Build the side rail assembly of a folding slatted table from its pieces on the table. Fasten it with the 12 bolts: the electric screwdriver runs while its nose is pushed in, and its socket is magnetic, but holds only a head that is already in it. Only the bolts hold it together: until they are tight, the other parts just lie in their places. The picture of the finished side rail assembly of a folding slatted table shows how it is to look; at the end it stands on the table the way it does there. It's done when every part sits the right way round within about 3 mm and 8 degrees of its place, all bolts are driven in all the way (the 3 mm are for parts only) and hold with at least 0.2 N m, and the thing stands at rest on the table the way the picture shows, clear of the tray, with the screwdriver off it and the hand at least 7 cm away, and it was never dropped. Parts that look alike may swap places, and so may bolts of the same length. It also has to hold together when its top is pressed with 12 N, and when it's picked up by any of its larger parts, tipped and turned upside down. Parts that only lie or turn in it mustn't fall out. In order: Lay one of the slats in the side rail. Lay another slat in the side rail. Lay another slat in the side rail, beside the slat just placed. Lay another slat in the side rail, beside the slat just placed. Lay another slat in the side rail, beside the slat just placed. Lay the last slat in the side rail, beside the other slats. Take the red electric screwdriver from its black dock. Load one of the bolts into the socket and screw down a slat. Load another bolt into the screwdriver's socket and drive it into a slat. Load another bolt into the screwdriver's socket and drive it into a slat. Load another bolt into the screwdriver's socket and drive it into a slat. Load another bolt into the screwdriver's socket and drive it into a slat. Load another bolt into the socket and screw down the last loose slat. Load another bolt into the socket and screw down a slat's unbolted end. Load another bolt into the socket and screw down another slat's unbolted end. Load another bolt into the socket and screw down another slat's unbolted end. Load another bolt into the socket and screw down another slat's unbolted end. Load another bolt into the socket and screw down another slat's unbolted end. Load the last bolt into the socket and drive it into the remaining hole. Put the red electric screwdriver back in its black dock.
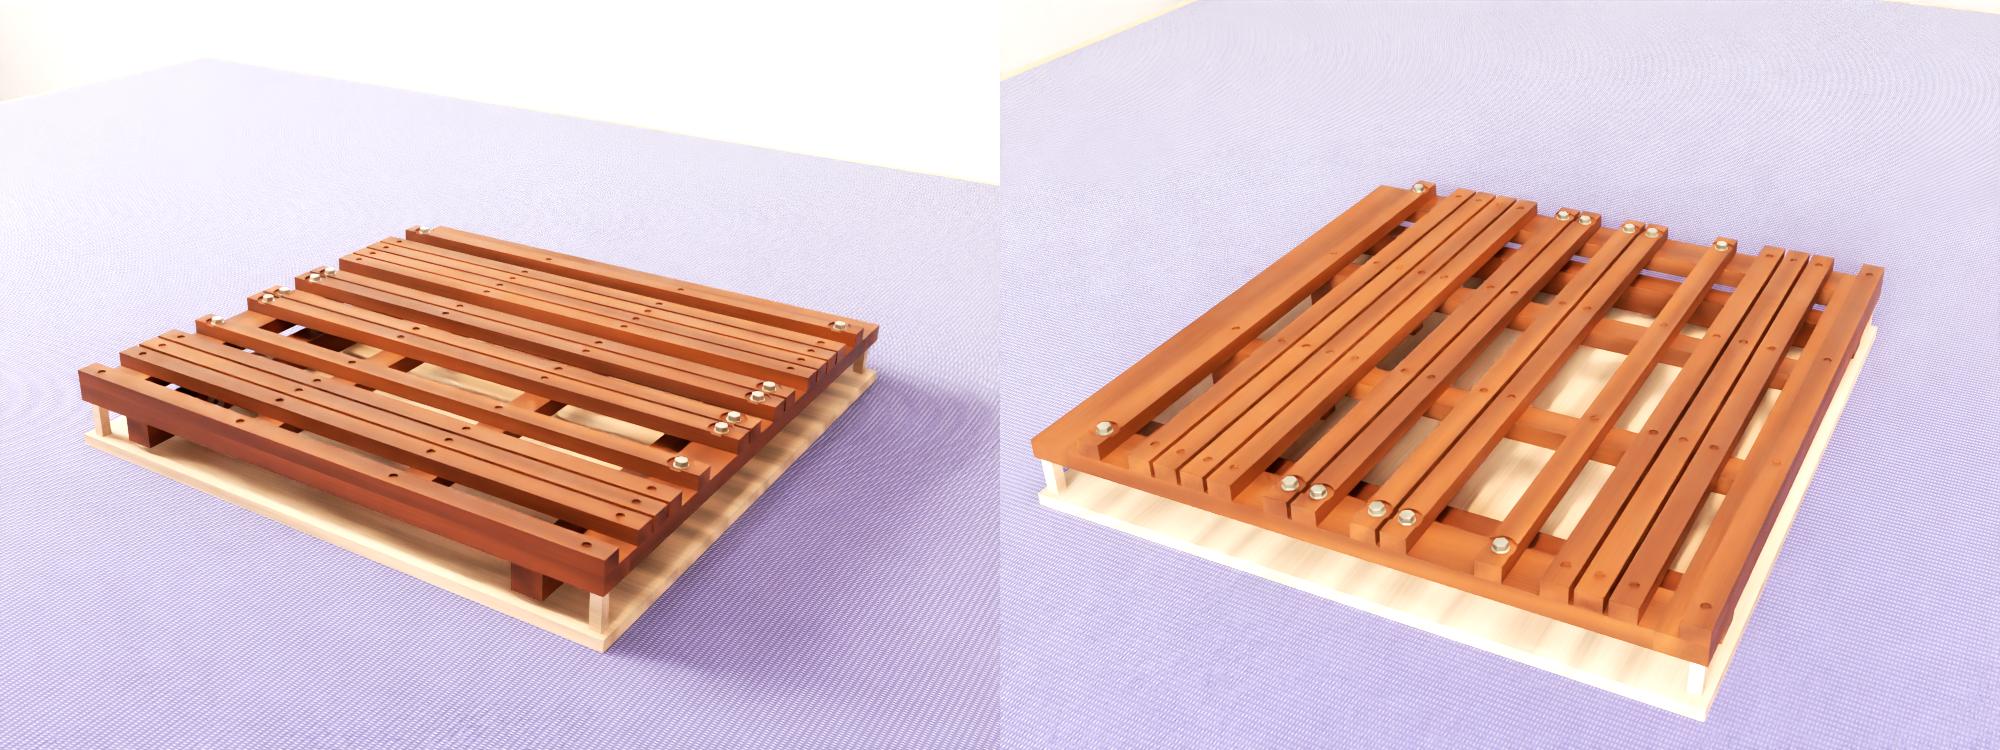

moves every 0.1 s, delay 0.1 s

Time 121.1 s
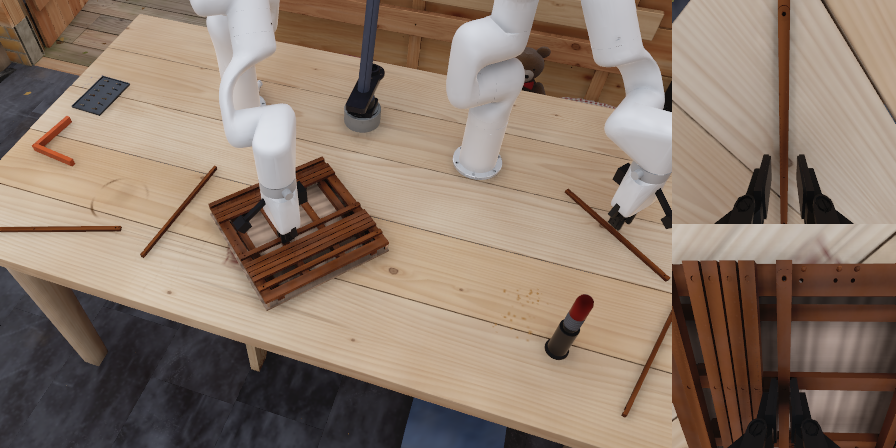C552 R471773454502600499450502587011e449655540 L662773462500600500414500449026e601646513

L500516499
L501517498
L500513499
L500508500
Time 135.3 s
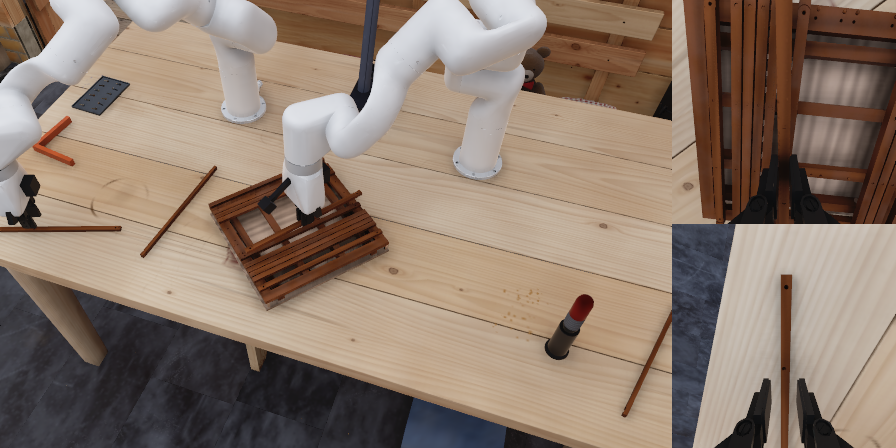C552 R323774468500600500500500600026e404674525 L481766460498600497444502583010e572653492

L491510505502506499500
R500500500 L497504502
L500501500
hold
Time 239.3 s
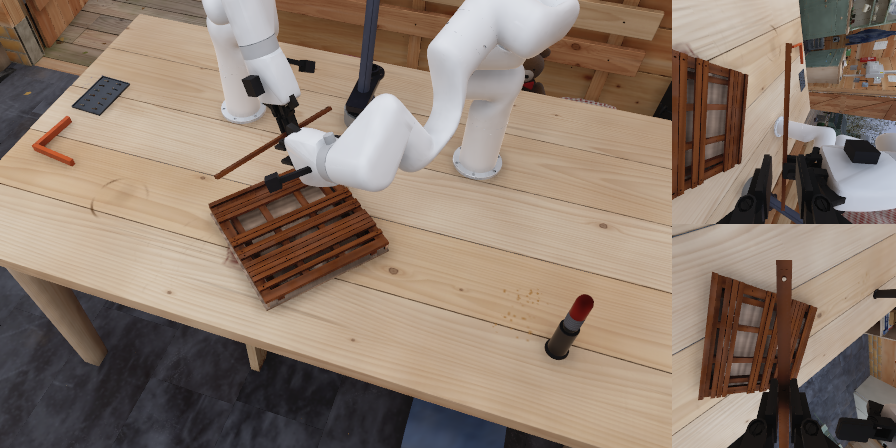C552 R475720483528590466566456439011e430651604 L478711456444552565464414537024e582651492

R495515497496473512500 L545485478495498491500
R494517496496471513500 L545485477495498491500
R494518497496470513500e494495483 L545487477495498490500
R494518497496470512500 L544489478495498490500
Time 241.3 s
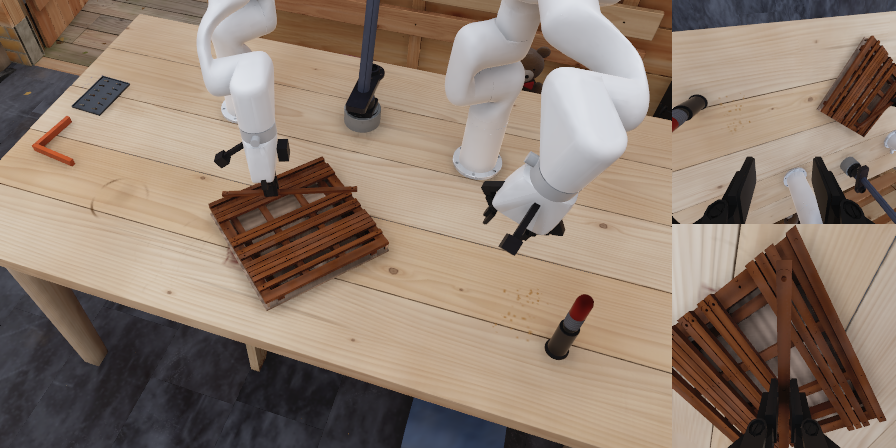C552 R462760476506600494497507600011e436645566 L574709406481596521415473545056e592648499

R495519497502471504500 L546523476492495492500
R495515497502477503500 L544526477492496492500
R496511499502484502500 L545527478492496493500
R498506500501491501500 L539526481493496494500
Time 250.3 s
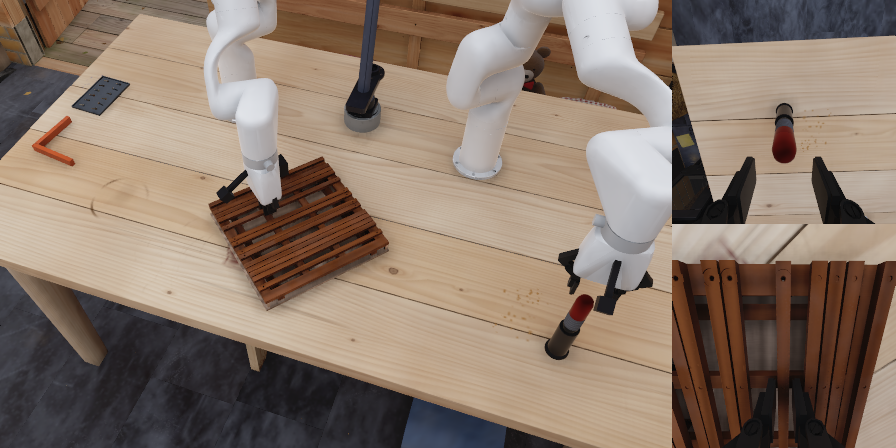C552 R459772475500600501450499587017e443648555 L611730388500600500407500537056e599650493

R482489501500502501493
R468493503501504501500
R458495505501505501500
R449497507501507501500
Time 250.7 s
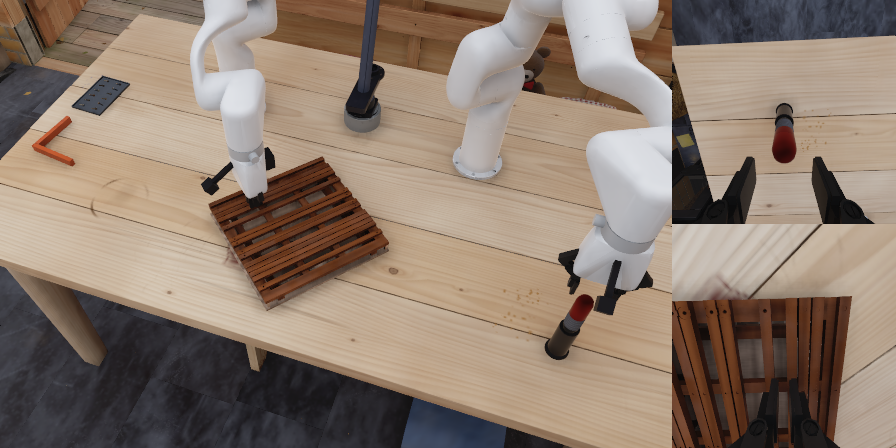C552 R449767475499600501454499589009e439646560 L611730388500600500407500537056e599650493

R449497508500507502500
R446497510500508502500
R449498513501507502500
R449498515501507502500
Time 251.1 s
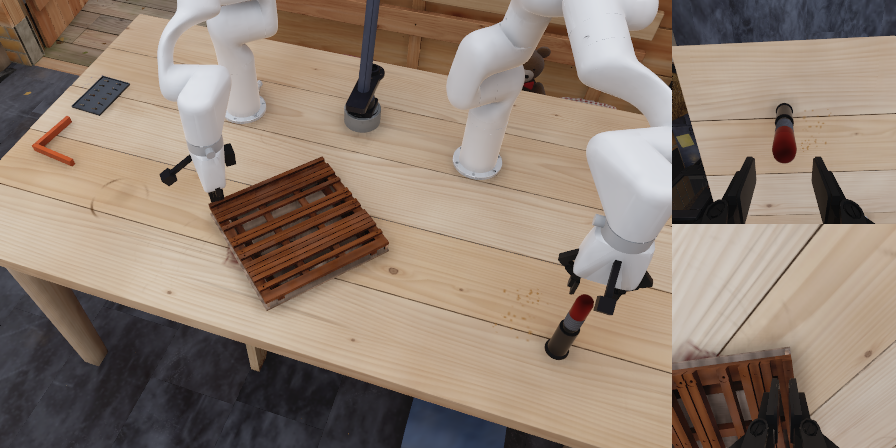C552 R427766479497600502464497593009e434645564 L611730388500600500407500537056e599650493

R451498517500507502500
R452499519500507502500
R453498519500507502500
R455498521501508502500
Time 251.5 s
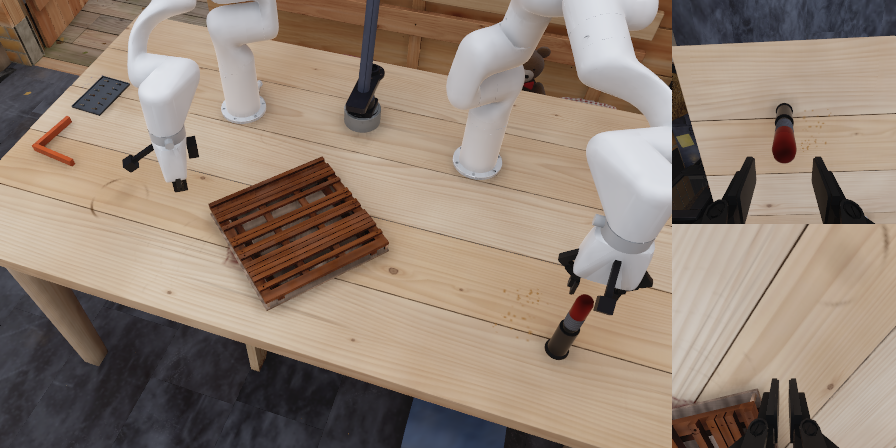C552 R406765487494600502474496596009e430645569 L611730388500600500407500537056e599650493

R455498523500508502500
R458499524500507502500e492500511
R457500526500507502500
R461501525500507502500
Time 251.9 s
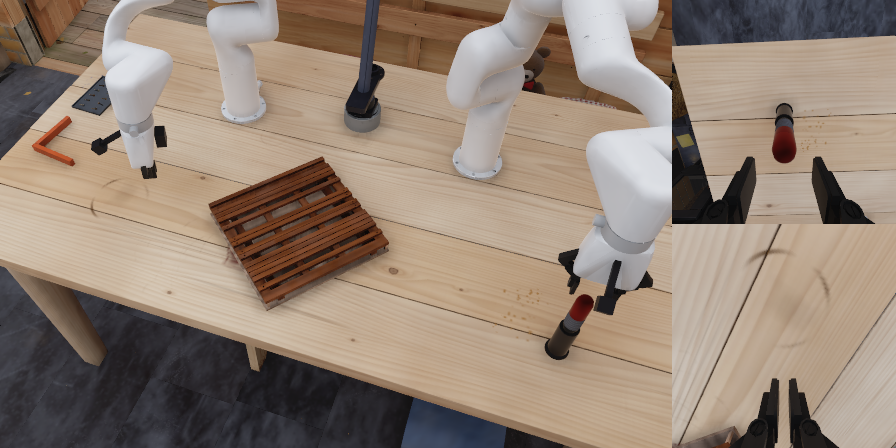C552 R386765497492600503485496599009e427645574 L611730388500600500407500537056e599650493

R461502529501508503500
R463502530500507503500
R465502531500507502500
R467503533500507502500
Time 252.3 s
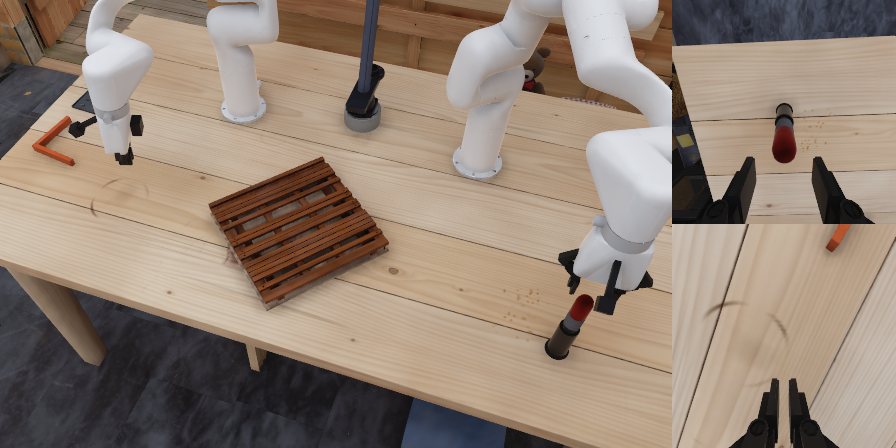C552 R370766509490599504496495600009e426645577 L611730388500600500407500537056e599650493

R469504536500507502500
R472506539500507502500
R472506540500508503500
R473506540500507503500
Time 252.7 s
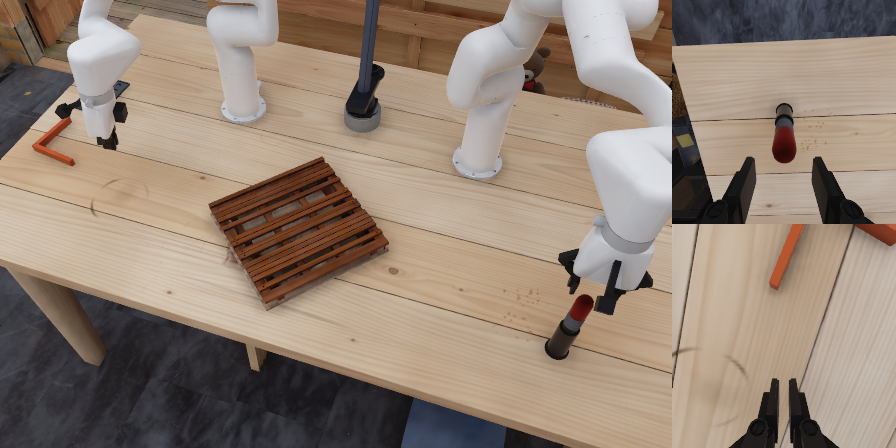C552 R357767525487599505507495600009e425645579 L611730388500600500407500537056e599650493

R473506542500507502500
R476506544499507502500
R478505545499507503500
R480506547500508503500
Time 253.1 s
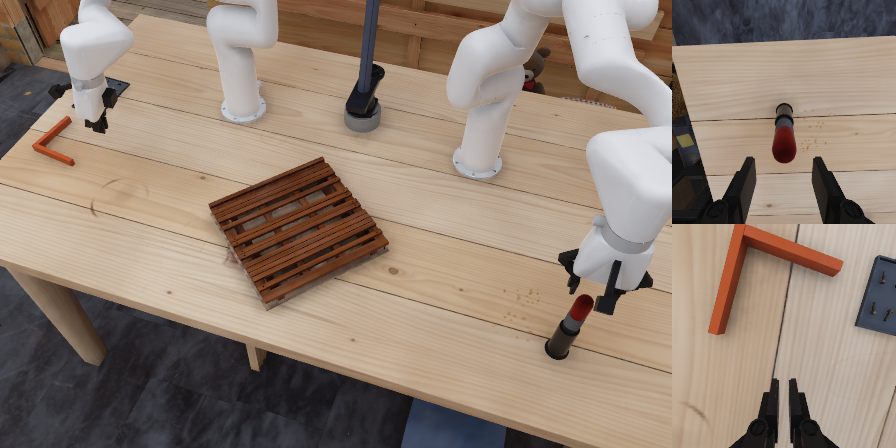C552 R346770544485599506518497598009e425645580 L611730388500600500407500537056e599650493

R480506546500508502500
R482508549499507502500
R485508552499506503500
R487510555500507503500
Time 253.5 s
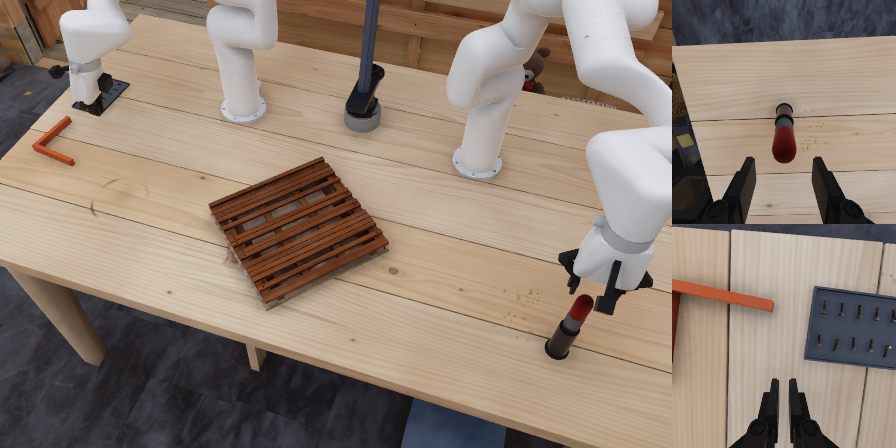C552 R338773564483598507528498596009e423646577 L611730388500600500407500537056e599650493

R487509550500507503500
R490509542500506502500
R493507532500504501500
R496504517500502501500
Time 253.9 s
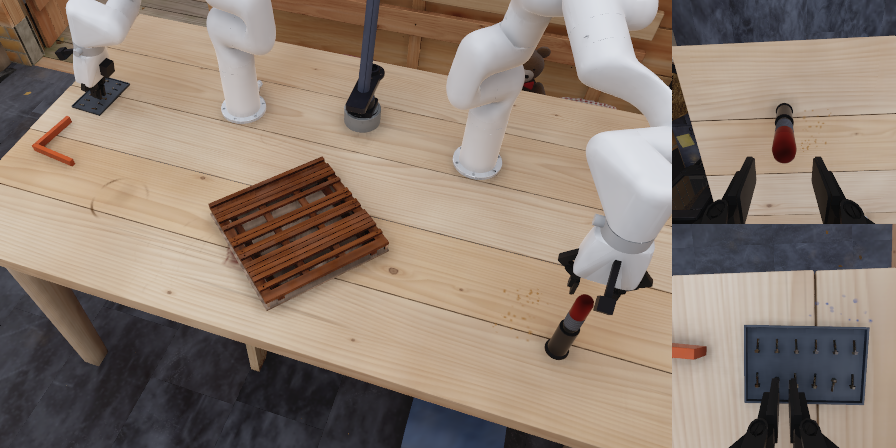C552 R333776584481598508537500593009e417647567 L611730388500600500407500537056e599650493

R497501509e496501503
R498500501
hold
hold
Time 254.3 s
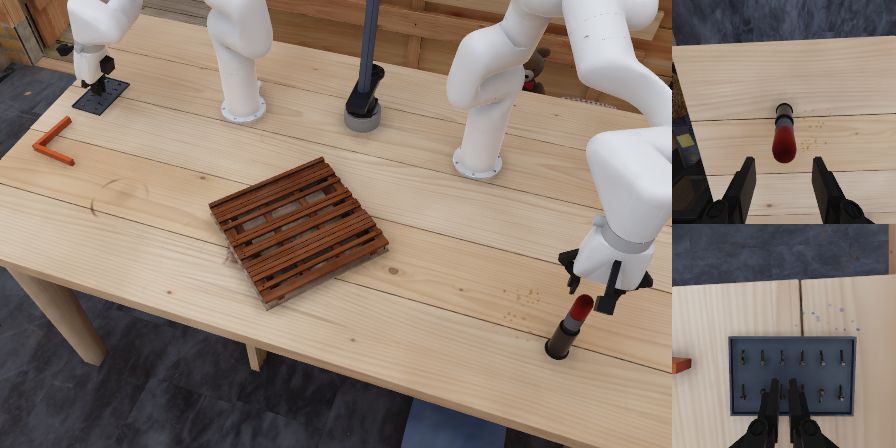C552 R332777588480598508538500592009e415648567 L611730388500600500407500537056e599650493

hold
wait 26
R500501500 L500501500500500500490
R500503500500499500500 L500505500
R501506500500498500500 L499511500
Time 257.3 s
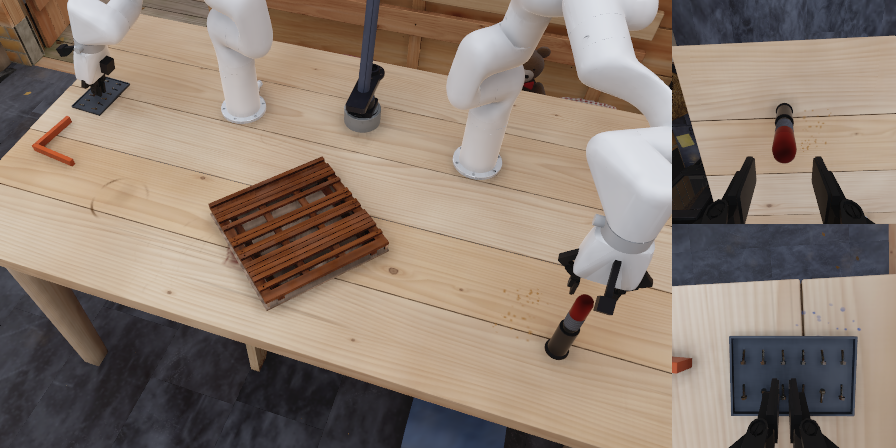C552 R332777588480598508538500592009e415648567 L611730388500600500407500537056e599650493

R501507499499497499500e494502504 L499520500
R500508499 L500527499
R498505500 L500527499
R500505499500499500500 L500523499
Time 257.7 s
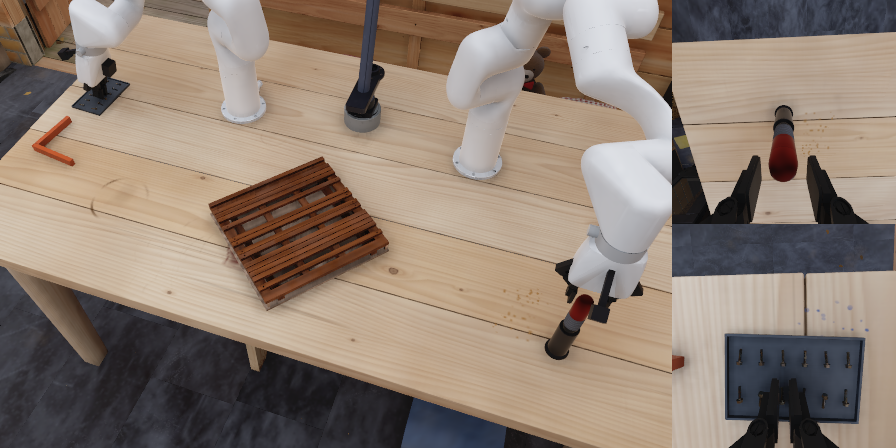C552 R332780588481598507536500593009e412649568 L611738388500600500407500537046e599651491

R500502501 L499517499
L500514501
L500507500
hold
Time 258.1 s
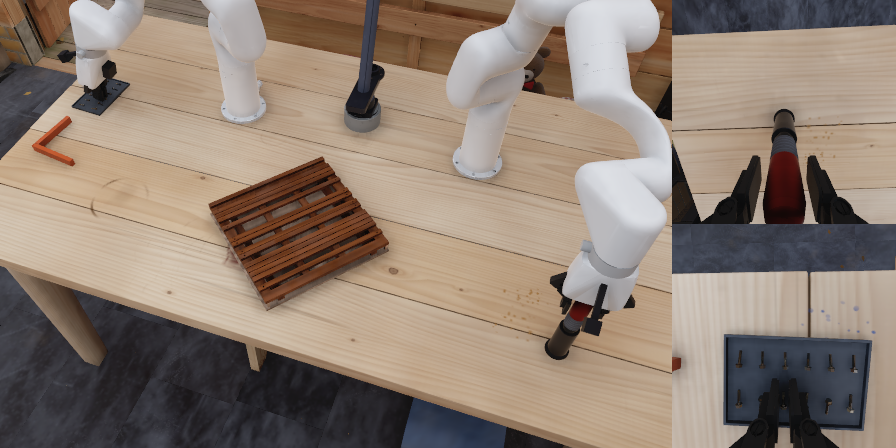C552 R332781588481598507535500594010e410649568 L611747388500600500407500537046e600652488

L500501500
R500500500500500500491
hold
hold
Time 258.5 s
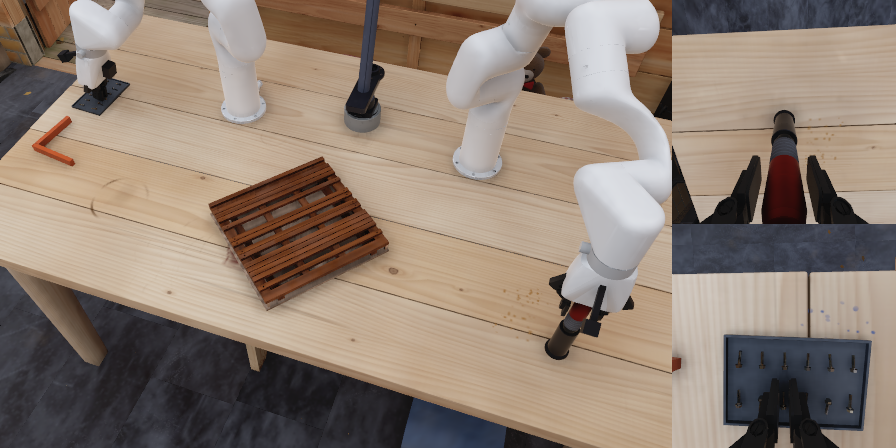C552 R332781588481598507535500594009e411649568 L611747387500600500407500537046e600653488

hold
hold
hold
L500500500500500500460
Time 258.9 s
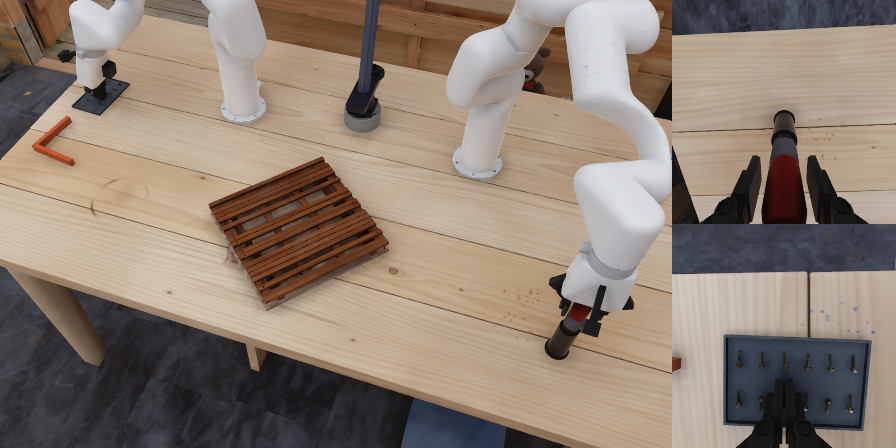C552 R332781588481598507535500594002e410649568 L611747387500600500407500537046e600653488

L500500500500500500460
L500500500500500500460
L500500500500500500462
hold
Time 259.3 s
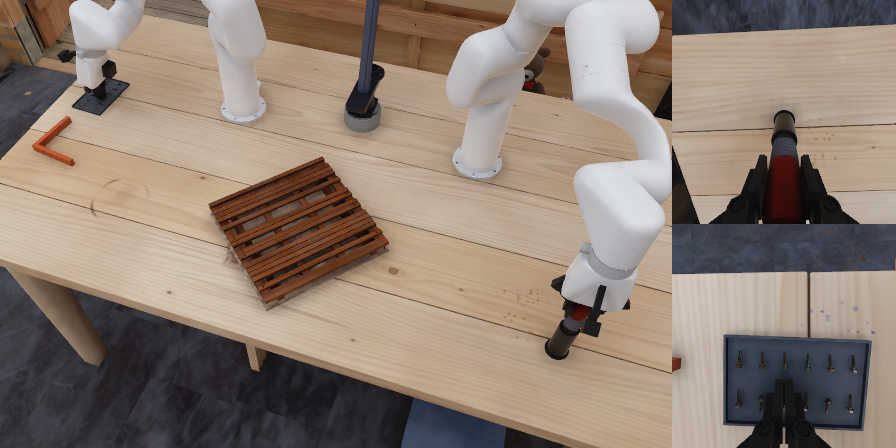C552 R332781588481598507535500594002e410649568 L611747387500600500407500537032e600653488

hold
hold
hold
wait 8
Re501499504 L500499500
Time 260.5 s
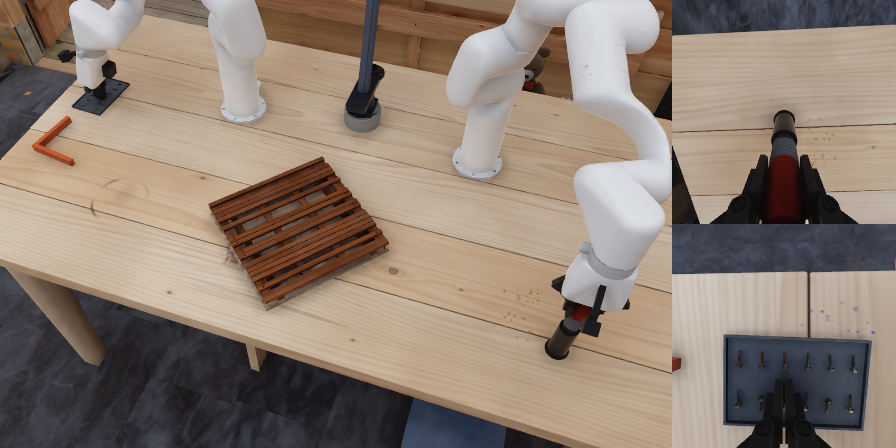C552 R332781588481598507535500594002e410649568 L611747387500600500407500537032e600653488

R500495500 L500495500
R500490499 L500489501
R500486496500500499500 L500478501
R501485489500499497500 L500467499
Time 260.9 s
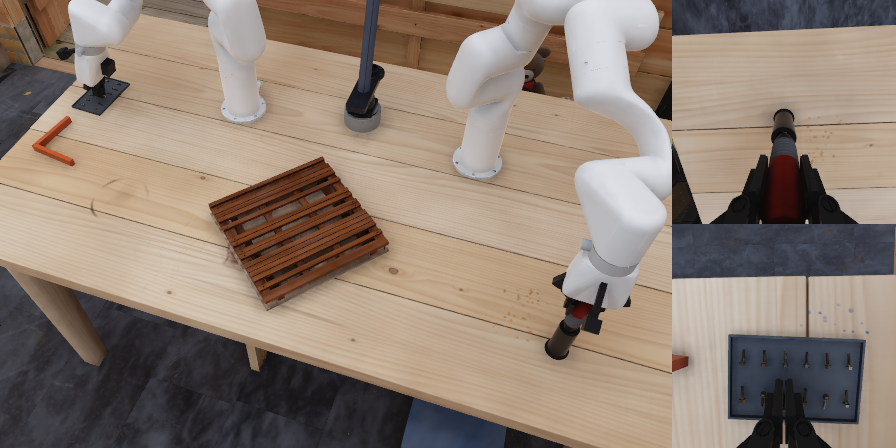C552 R332778587481598507535500594002e413648570 L611745388500600500407500537032e600652489

R502486480501498493500 L500459499
R504488470501497489500 L500455500
R508489462502496486500 L498455501
R510489456501495485500 L494459503
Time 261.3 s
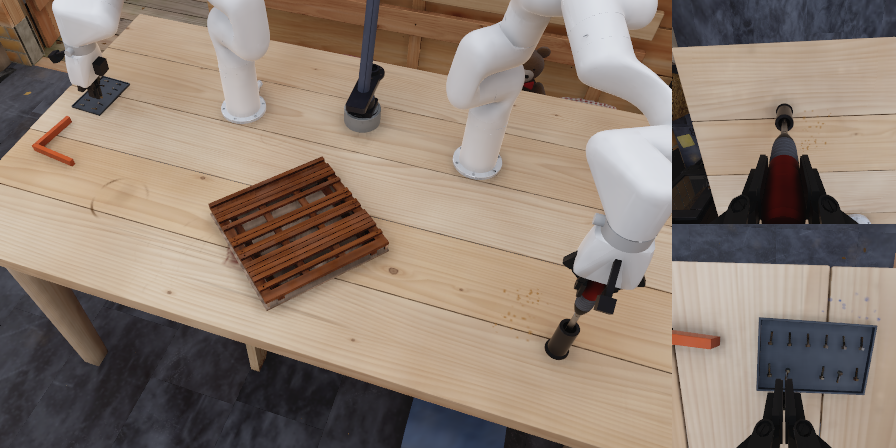C552 R334773577492599508532495595002e418647572 L611727388500600500407500537032e598650493

R513489454501495484500 L485467508500499500500
R516489455501495483500 L475478515500498500500
R519490457501495484500 L466489521500497500500
R523491458500495484500 L460496525500496500500
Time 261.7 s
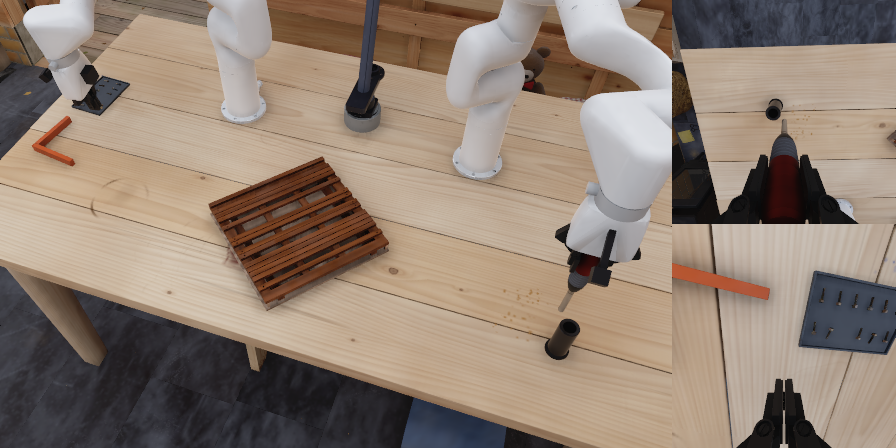C552 R339768559513599510523487597002e418647568 L603715393500600499406500535032e596648498

R525493460500495483500 L459499527501496500500
R526493461499495483500 L458500529501497500500
R530495463499495483500 L457500529500497500500
R533496465499495483500 L454500530500496500500
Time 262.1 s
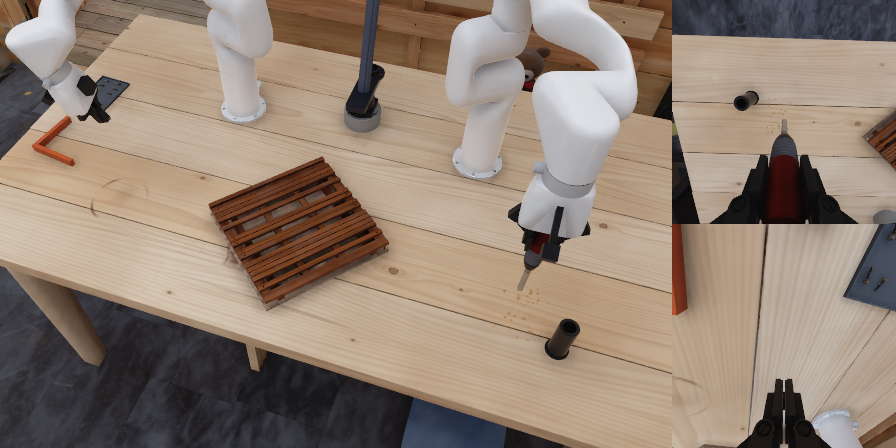C552 R350765543534593512512483598002e415649562 L585715404500600500404500530032e590645509

R536497467499495483500 L455499529500496500500
R538496469498496483500 L456500529501496500500
R542498469497496483500 L455500530500497500500
R544500471497496484500 L458501529500496500500
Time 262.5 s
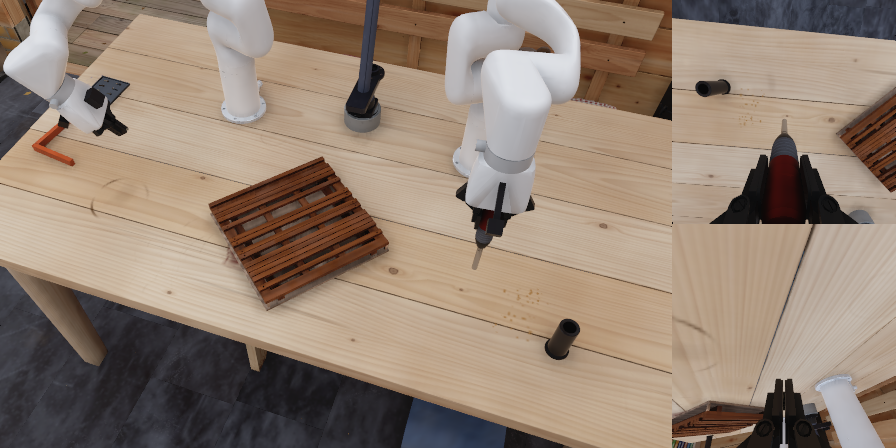C552 R366763529554583514501483599002e413651556 L565715417501600500403501524032e586645521

R548500471498497483500 L458500529500496501500e492502521
R549498474498497483500 L458500529501496500500
R550499476497497483500 L459500528500496500500
R549501478497497484500 L460500526500497500500
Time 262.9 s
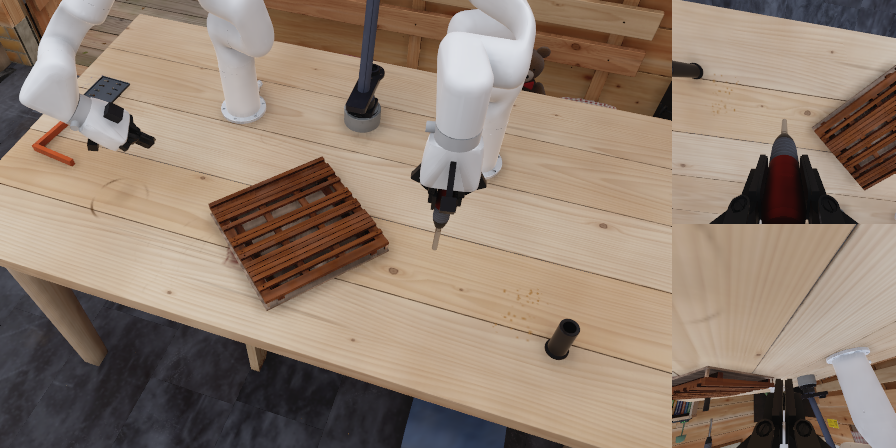C552 R386762517572568515492487599002e412652551 L547716430501600500402501518032e583645529

R551503480497498485500 L460500524500497500500
R553504481496499486500 L460499524500497500500
R555506484497499485500 L460499526500497500500
R555506487497498486500 L462499527500497501500
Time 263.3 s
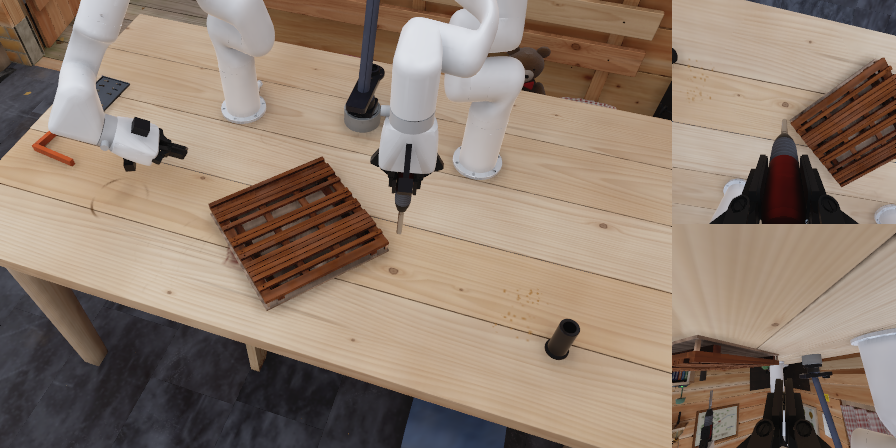C552 R408764509584552515487493599002e412654547 L530716440501600499401501513032e582646533

R548504489497499488500 L461499528501497501500
R542503491497500490500 L458499528500496500500e495501500
R526502494498501493500 L457500528500496500500
R515501496499500496500 L456499528500497500500
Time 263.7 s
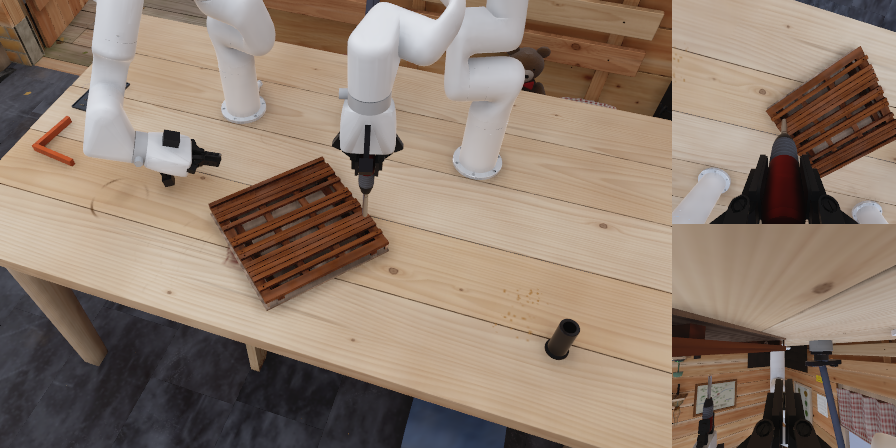C552 R428765505591537515484500599002e412656543 L512716452501600499400501508032e581646534

R505501498 L457500529500497500500
L456501530500496500500
L457501528500496501500
L458500527500496501500
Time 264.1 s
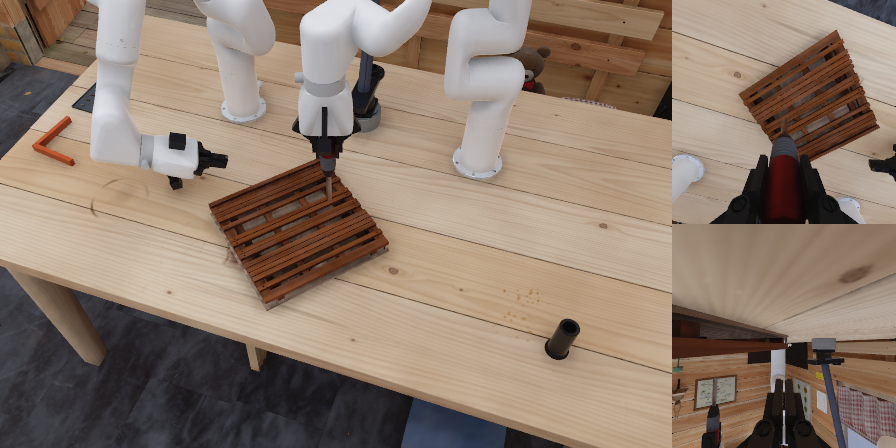C552 R430765504592535515484500599002e412657541 L493717465501600499400501502032e580646529

L456500529500497500500
L457499529500497500500
L457498528500496501500
L457498530500496501500
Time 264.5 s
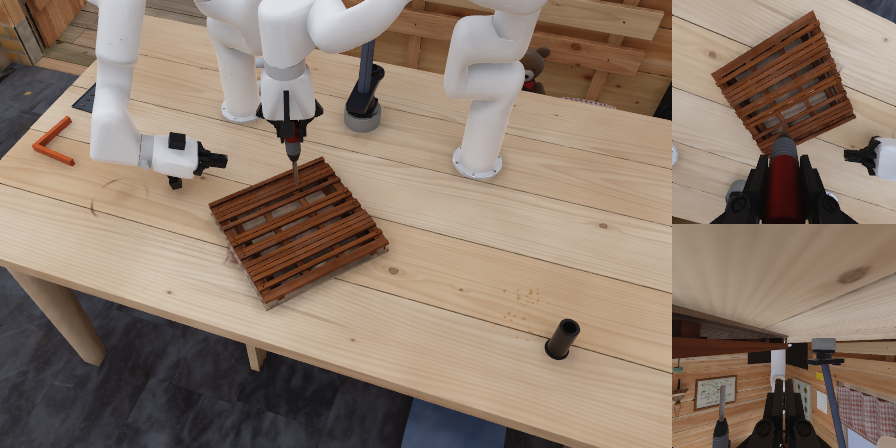C552 R430765504592536515484500599002e412657541 L475717477500600499400500497032e578647509

L456499530500496500500
L456501528500496500500
L456501528500497500500
L456500528500497501500
